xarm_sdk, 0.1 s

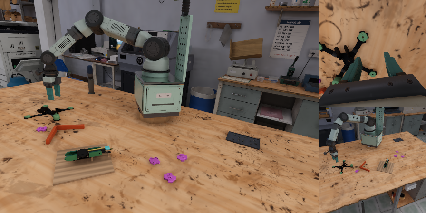R 556 -227 828, 0 0 -100, -33 -94 0, 60. Camera 286 953 1220, -29 -88 -37, -96 29 7
arm.set_servo_cartesian([556.2, -227.4, 827.5, 180.0, 0.1, -19.3])
arm.set_gripper_position(543)

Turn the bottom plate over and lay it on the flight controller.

arm.set_servo_cartesian([558.6, -223.0, 827.5, 180.0, 0.1, -19.3])
